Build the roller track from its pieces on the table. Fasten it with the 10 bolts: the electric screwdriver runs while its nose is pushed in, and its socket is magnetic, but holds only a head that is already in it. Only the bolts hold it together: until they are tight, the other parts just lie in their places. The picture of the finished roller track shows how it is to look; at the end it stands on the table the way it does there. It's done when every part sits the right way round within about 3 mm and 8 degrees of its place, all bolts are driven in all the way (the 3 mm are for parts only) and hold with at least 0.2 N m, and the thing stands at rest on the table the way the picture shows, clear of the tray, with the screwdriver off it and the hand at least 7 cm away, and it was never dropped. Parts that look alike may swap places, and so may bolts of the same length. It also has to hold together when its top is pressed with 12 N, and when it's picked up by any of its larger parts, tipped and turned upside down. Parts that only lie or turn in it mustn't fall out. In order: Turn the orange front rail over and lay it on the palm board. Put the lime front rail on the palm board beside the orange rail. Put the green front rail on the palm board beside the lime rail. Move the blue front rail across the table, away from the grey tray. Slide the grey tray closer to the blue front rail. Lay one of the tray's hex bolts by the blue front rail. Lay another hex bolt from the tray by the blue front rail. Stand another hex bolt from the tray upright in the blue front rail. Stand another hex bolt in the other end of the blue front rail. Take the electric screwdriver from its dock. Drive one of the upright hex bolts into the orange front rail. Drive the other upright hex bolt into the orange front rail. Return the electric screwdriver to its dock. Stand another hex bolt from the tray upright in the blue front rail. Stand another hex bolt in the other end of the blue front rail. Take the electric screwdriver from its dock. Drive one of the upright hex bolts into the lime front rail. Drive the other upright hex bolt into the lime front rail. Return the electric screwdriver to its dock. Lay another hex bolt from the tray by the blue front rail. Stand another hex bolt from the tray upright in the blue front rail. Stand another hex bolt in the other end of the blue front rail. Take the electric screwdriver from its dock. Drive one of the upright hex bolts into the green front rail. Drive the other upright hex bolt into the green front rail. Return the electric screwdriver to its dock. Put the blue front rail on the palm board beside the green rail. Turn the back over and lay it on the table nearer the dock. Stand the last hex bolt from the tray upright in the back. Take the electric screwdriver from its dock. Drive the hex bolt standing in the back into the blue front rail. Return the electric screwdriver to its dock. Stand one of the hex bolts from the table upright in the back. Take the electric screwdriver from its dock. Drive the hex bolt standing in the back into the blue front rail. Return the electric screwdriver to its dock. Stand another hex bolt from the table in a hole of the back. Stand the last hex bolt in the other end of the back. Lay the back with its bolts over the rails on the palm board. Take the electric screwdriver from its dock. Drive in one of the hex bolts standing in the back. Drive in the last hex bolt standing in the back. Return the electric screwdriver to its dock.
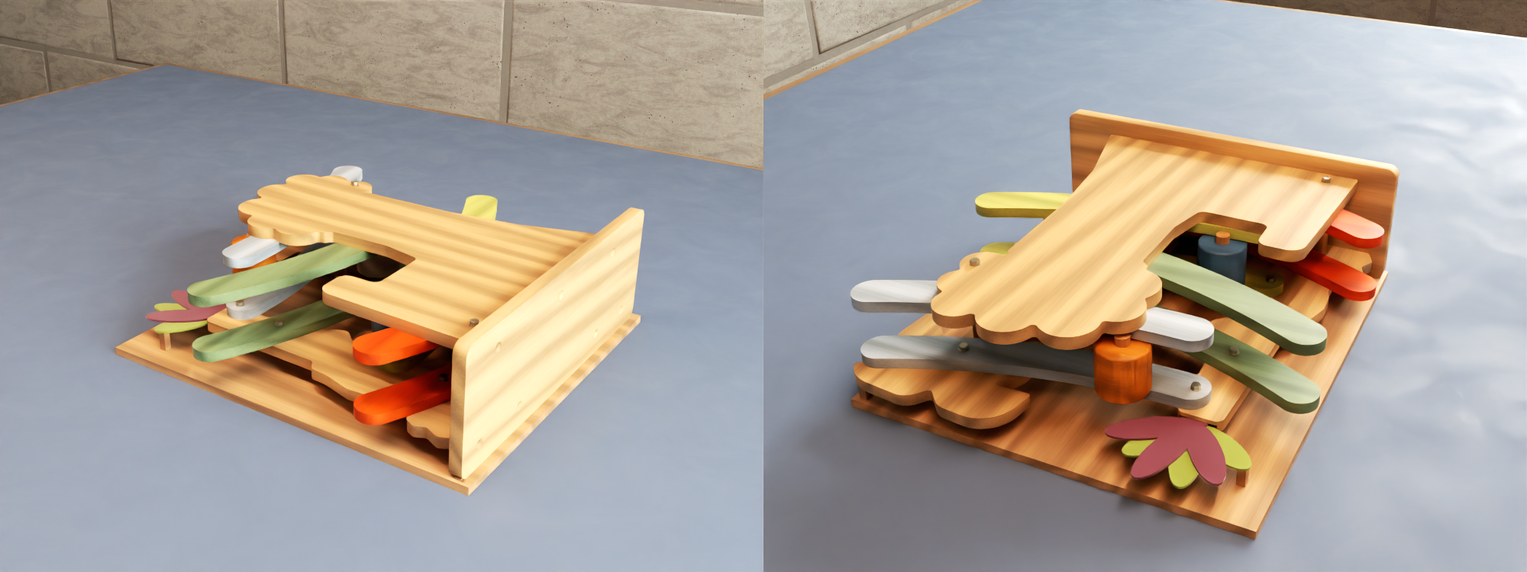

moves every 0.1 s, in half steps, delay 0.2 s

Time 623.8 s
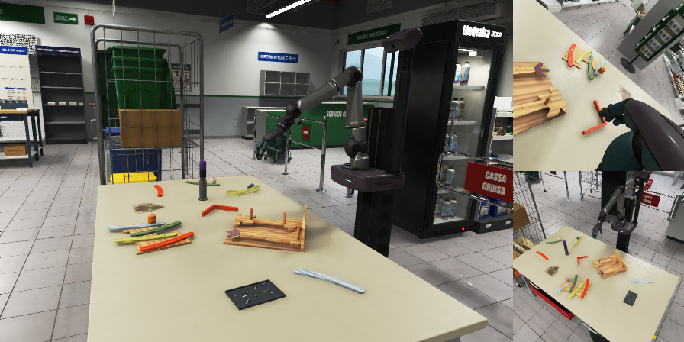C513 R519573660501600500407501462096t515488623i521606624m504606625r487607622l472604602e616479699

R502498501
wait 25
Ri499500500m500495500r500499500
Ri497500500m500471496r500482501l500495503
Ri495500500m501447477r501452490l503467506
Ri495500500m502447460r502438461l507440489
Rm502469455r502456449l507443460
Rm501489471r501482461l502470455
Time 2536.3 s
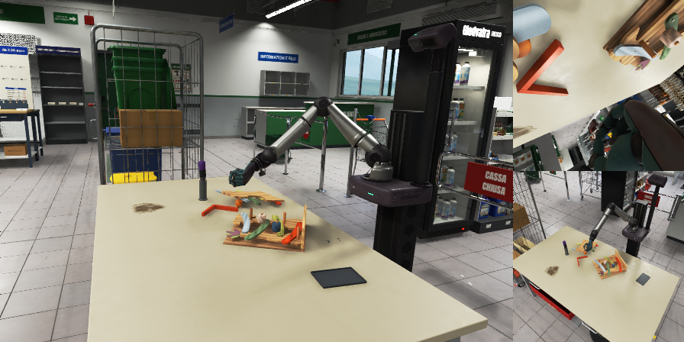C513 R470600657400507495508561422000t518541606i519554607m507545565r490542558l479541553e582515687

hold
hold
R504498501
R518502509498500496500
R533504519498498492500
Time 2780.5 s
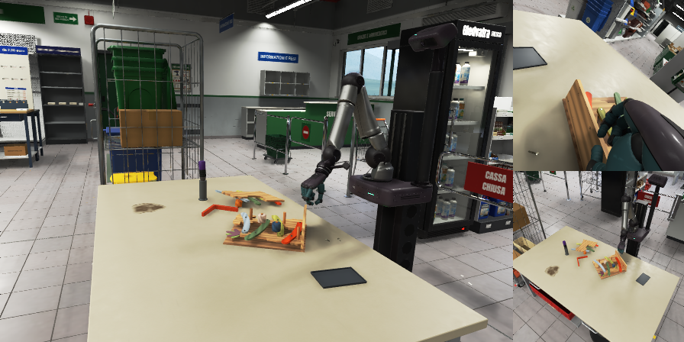C513 R563614592499599490423493437004t518533606i518561608m507544573r490540566l479539559e604489655

R531560475509490504500
R525554480506492502500
R521554483504494501500
R515554484
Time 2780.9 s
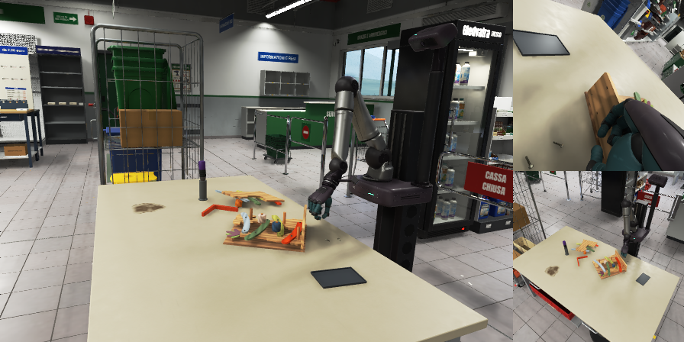C513 R569626587498600496427496431005t518533606i518561608m507544574r490540566l479539560e595494644

R513554484502498501500
R512548486
R510542488
R510530492
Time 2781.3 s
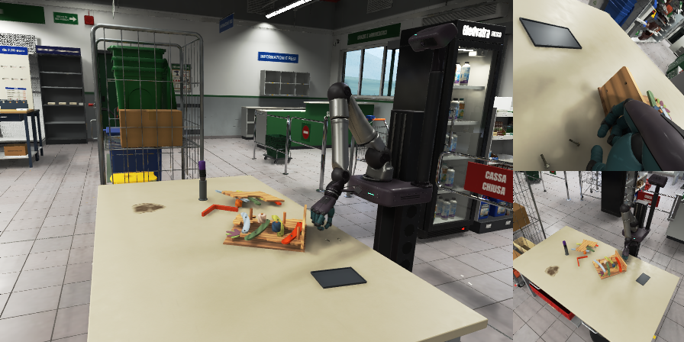C513 R571635584498600498429497430005t518533606i518561608m507544574r490540566l479539560e586502637

R508520496
R506508499
hold
R502500501
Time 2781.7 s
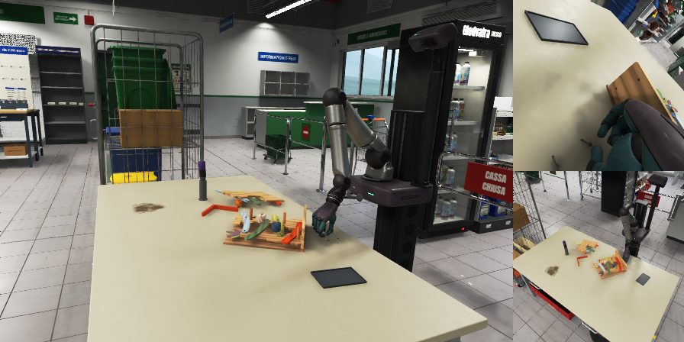C513 R572640583498600498429497430005t518533606i518561608m507544574r490540566l479539560e582506634

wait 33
R502500501
R504504498500494500500
R507510497500490500500
R508518496500486500500
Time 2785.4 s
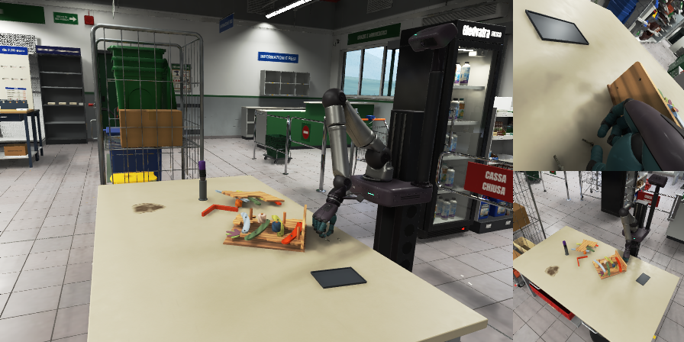C513 R573640583498600498429497430005t518533606i518561608m507544574r490540566l479539560e582506633

R508520496500488500500
R507520497
R503514499500496500500
hold
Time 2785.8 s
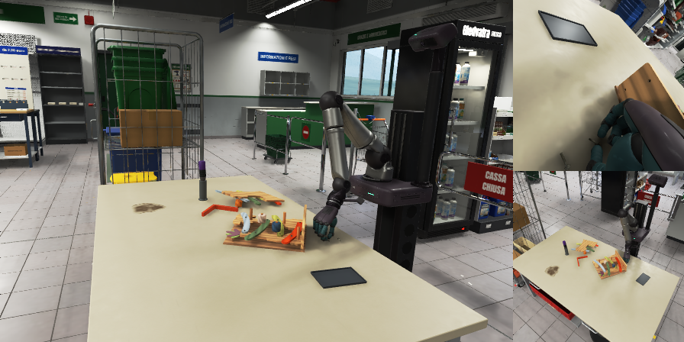C513 R574643582498600498434498425005t518533606i518561608m507544574r490540566l479539560e578510633

R501504503
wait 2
Rt500503499i500498499m500500499r500500499l500500499
Rt500505498i501495498m500500497r500500497l500500497
Rt500506498
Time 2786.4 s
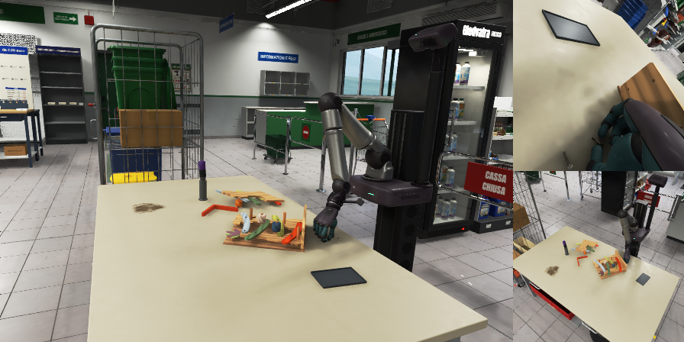C513 R574644582498600498435498424004t518533606i518561607m507544574r490540566l479539560e578511633

Rm500500497r500500497
Rt500503500i500498500m500500497r500500497l501500498
Ri500498500m500500497l501500498
Rt500502500i500498500m500500497r500500497l500500498
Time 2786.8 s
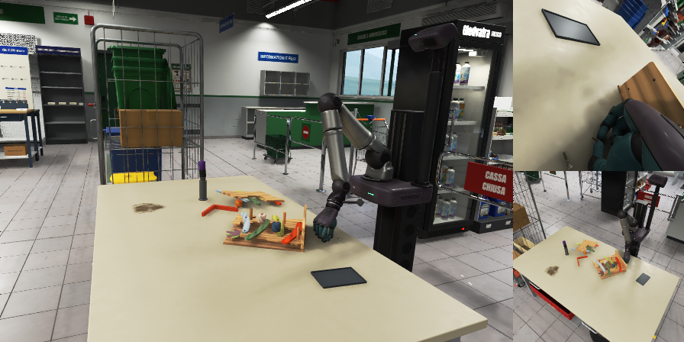C513 R574644582498600498435498424000t518539604i519556605m507544570r490540563l479539557e577511633

Ri500497500m500500497l500500498
Rt500502499m500500497r500501497l500500498
Rt500502499i500497500m500500497l500501498
Rt500503500r500501498l500501498
